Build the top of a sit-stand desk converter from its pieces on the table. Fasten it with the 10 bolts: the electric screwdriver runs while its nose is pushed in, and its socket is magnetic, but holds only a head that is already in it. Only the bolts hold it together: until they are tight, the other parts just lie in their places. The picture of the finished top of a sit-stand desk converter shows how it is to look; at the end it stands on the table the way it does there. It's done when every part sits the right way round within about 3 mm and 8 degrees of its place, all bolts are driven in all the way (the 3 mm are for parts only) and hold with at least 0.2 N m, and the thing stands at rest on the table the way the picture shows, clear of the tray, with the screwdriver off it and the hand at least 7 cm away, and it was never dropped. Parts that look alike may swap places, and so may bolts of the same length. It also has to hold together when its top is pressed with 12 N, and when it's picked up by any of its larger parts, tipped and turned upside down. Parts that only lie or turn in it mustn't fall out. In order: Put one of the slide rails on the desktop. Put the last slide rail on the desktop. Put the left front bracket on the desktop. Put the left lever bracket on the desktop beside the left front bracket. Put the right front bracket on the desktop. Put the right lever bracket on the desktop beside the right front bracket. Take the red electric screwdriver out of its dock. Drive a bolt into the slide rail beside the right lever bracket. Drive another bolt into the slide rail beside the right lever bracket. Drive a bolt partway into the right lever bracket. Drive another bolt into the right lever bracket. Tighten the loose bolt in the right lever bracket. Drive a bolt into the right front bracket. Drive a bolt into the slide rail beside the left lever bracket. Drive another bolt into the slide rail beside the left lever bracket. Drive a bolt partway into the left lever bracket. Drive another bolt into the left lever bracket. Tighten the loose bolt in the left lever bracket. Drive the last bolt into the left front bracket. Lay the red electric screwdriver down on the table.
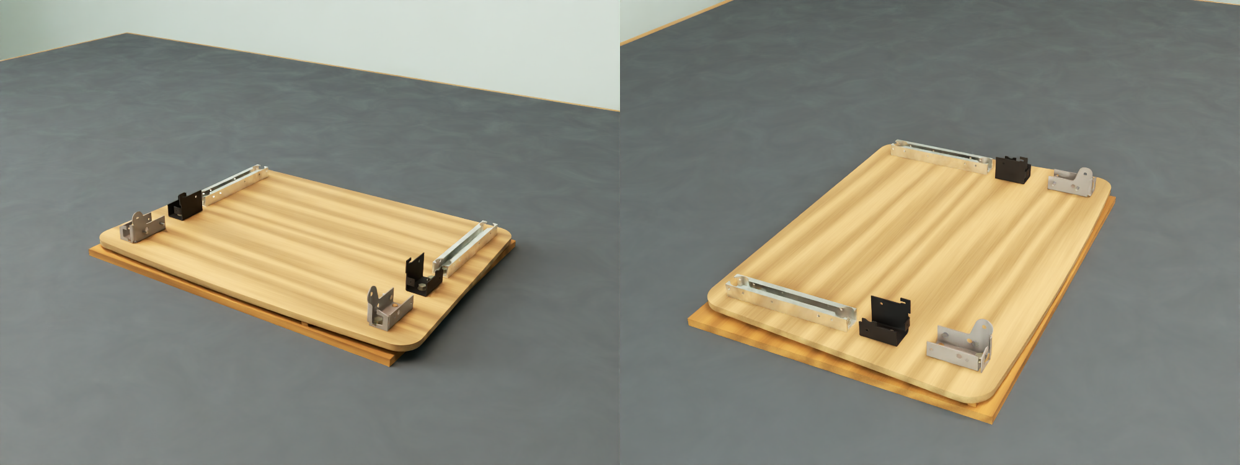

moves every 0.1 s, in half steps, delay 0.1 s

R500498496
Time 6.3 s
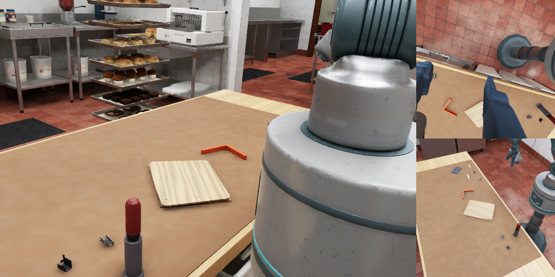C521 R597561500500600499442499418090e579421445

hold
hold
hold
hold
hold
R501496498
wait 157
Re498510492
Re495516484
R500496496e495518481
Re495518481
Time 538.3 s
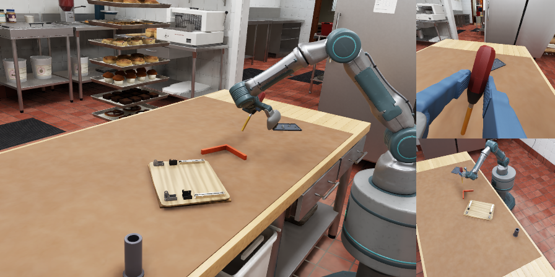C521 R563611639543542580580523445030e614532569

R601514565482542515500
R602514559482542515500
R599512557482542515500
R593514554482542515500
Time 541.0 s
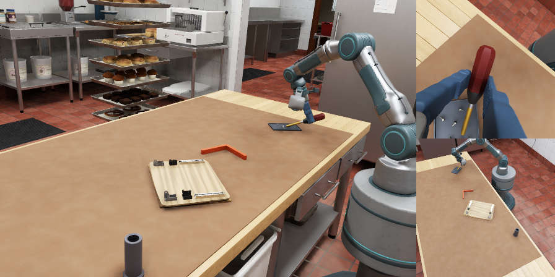C521 R634639686545588486478496403030e645538620

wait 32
R495498502500496500500
R485502506502492501500
R484502505
R487500502
R496498500500498500500
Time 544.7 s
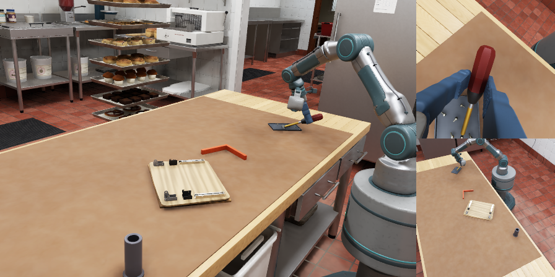C521 R631640687545589488481496402030e643539620

R499496497
hold
hold
hold
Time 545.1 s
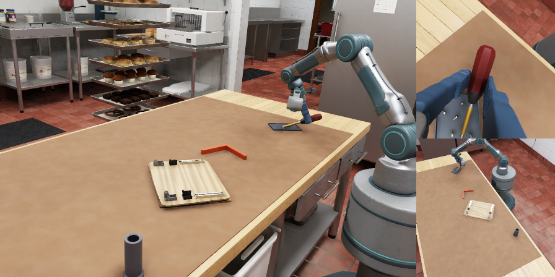C521 R631640688545588488482496402030e643539620

hold
R499496497
R495498497
R489498496502500501500
R489500499
R495498502500500500500
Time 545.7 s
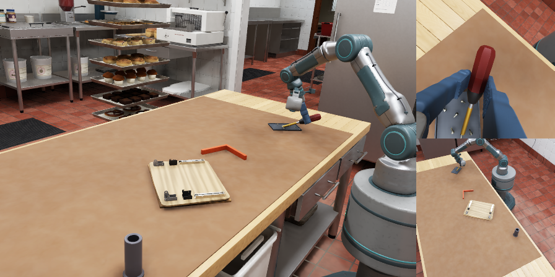C521 R629640687544589489482496402030e643540620

R496498503499500502500
R496498503
R496498500
R495498497502500501500
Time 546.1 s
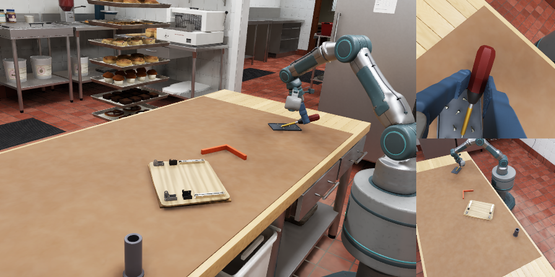C521 R628641688543589488482496402030e642540621

R488498498
R482498499
R477500501
R477500501500500500500
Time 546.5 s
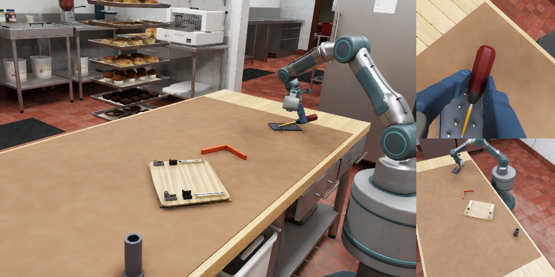C521 R625641689542590489482496402030e641541621

R476500502
R476500502500500500500
R477500501
R481498501
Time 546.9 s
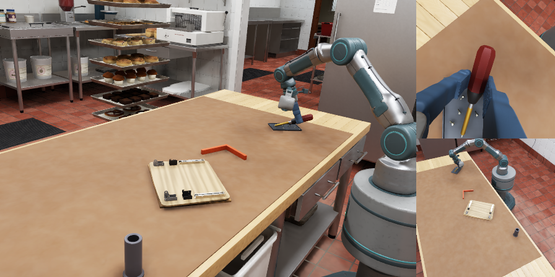C521 R620641690541591489482496402030e639543622

R486498501
R491498500
R495502497500500500500
R497504498501500503500
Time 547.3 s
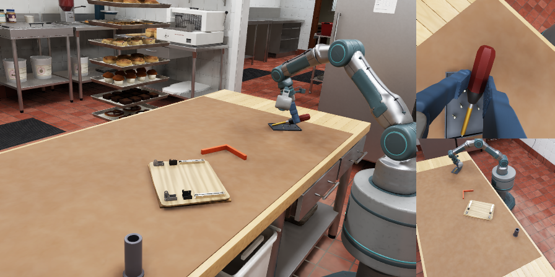C521 R617642690541591489482496402030e637545622

R497502496501500503500
hold
hold
hold
hold
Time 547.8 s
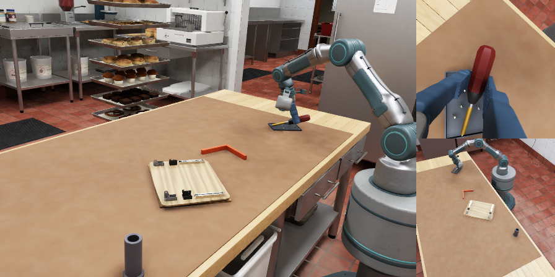C521 R617642690539592489481497402030e638544622

hold
R498498499496500500500
R497498496488502500500
R497498496493500501500
R498500499514494496500
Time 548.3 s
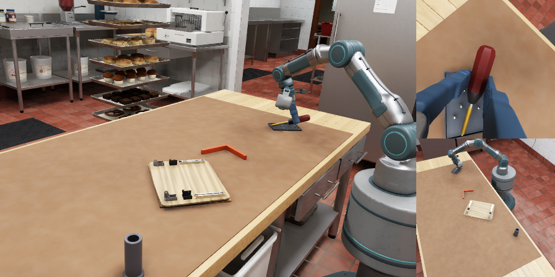C521 R617642690537591485480492402030e638546623

R498500499524492495500
R497498496514494499500
R499496497
R502492497500496500500
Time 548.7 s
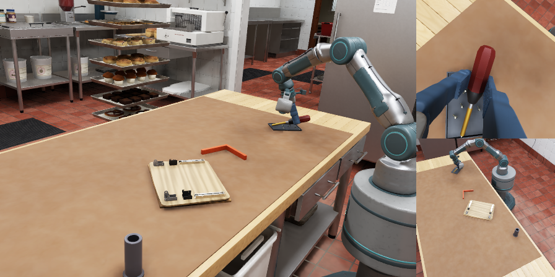C521 R617643690540592496483503402030e638542620

R508486493
R518480492
R529480493500500500500
R531482494
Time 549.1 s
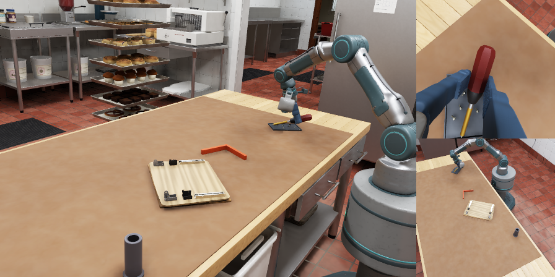C521 R619641689540592496484503401030e639540619

R524486495
R512488495
hold
hold
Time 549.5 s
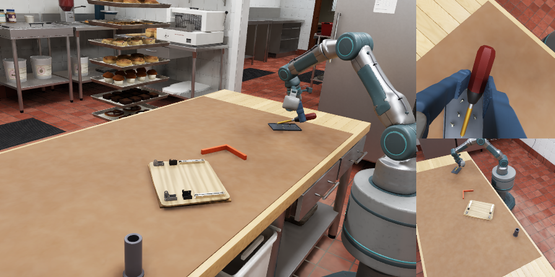C521 R624639689540591496484502401030e642538617

hold
hold
R501496498
hold
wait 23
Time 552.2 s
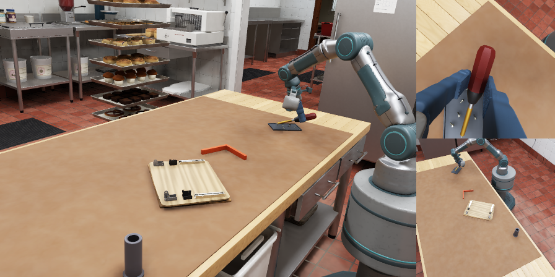C521 R624639689540591496484502401030e642538617

hold
hold
hold
hold
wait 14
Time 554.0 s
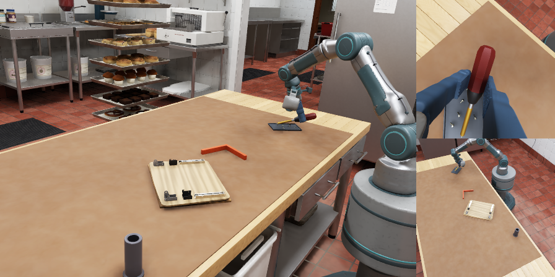C521 R624639689540591496484502401030e642538617

hold
hold
hold
hold
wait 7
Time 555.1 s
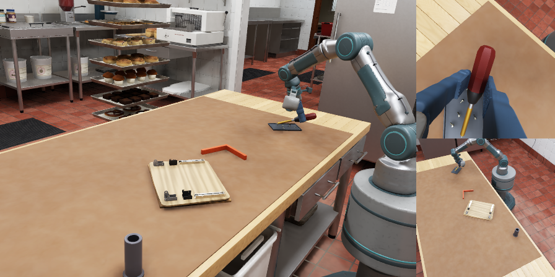C521 R624639689540591496484502401030e642538617

hold
hold
hold
hold
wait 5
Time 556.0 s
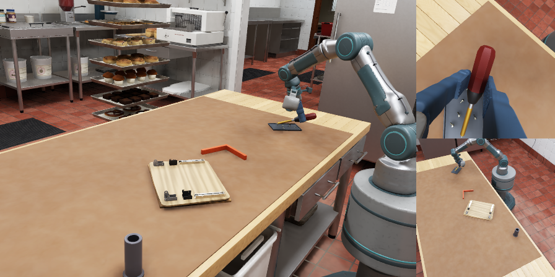C521 R624639689540591496484502401030e642538617

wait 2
R497488494
R492476489
R484460480
R474446469501496498500
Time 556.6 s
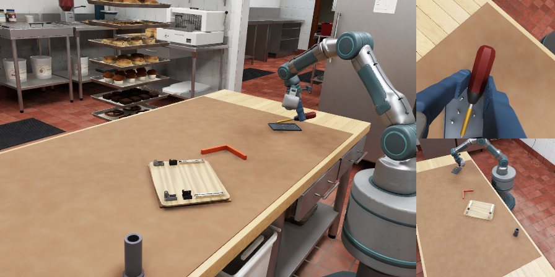C521 R622636688540591496484502401030e642537616

R461444460504488493500
R450454454508478486500
R439466453510470483500
R431470450512466479500
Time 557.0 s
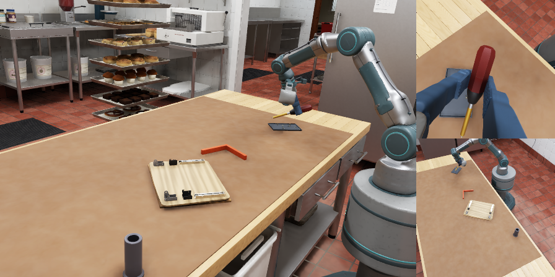C521 R613627680546588504496507400030e639532608

R425472449513464480500
R423476446515462481500
R424476446515462481500
R425476449514464483500
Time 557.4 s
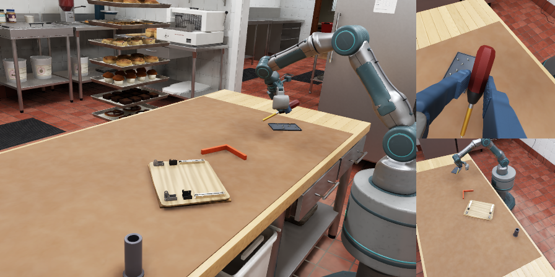C521 R597622669555579527525515404030e630530597

R424476451514466483500
R419476448516464484500
R413476442518462485500
R412480440518460485500
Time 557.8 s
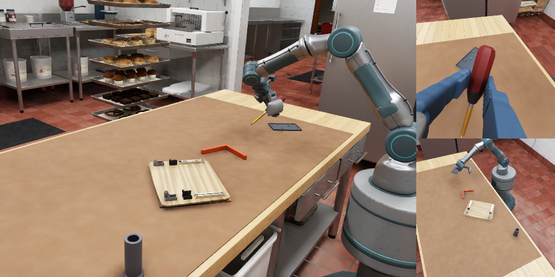C521 R580617659554567550552521417030e622531587

R411482437518460485500
R410482436519460486500
R407480432519460486500
R409480429519460486500
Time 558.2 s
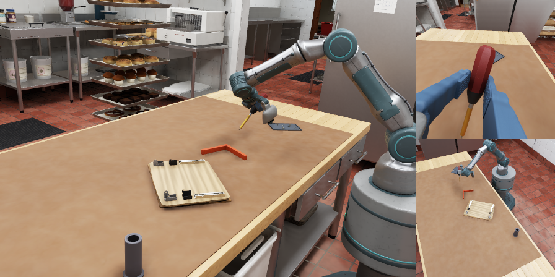C521 R560613645542553573576523439030e614533575

R408480426520460488500
R408478426521460491500
R406480422521460491500
R404484421522458489500
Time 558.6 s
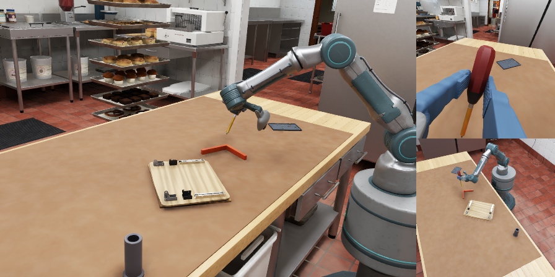C521 R539610630522538590592522468030e608536563

R404484417522458489500
R408484414521458491500
R410484411522458494500
R411486409522458494500
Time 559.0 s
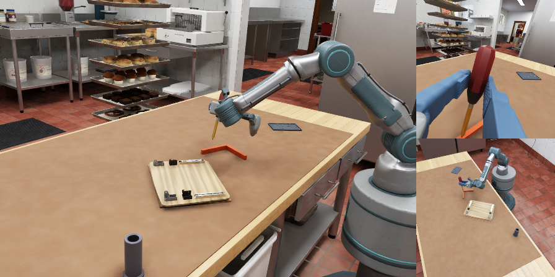C521 R518607611496522597599517500030e603541552

R414488408521460496500
R419486411521460496500
R423488412521460496500
R421488408522460498500
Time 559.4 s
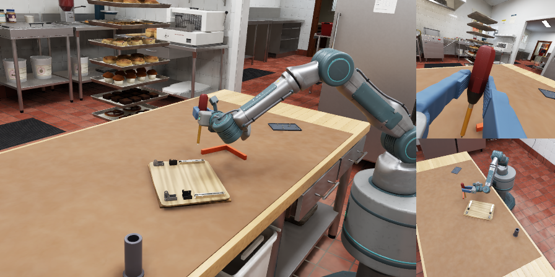C521 R499605592468508594594510531030e599546543

R422488406522458498500
R425490408522460498500
R442494427516468500500
R464506455512478500500
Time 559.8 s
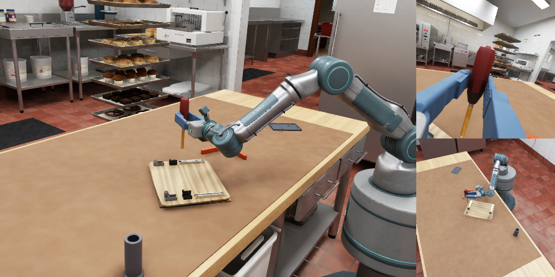C521 R483604572443495582582502557030e597551536

R483512481504488500500
R495518497
R501512503500498500500
R503510504
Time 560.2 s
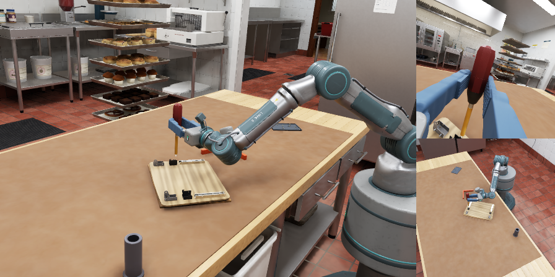C521 R478607567436492577577500564030e595555534

hold
R503500502
hold
hold
hold
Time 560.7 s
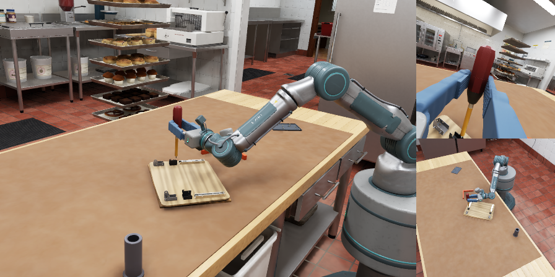C521 R479609567436492577577499564030e594556534

hold
hold
hold
hold
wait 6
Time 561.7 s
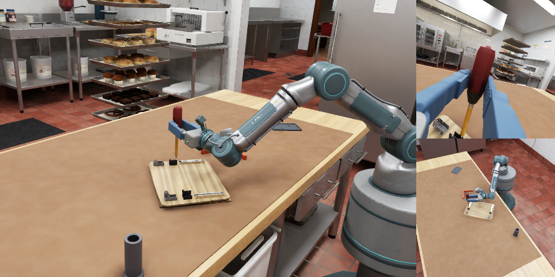C521 R479609567436492577577499564030e594556534

hold
hold
hold
hold
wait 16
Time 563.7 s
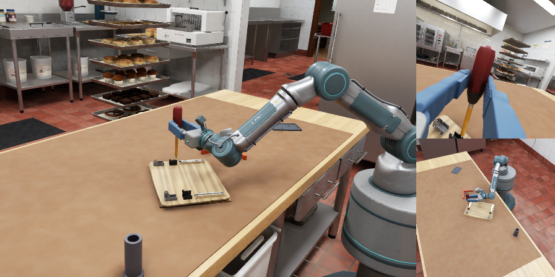C521 R479609567436492577577499564030e594556534

hold
hold
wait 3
R503502499
R503508499
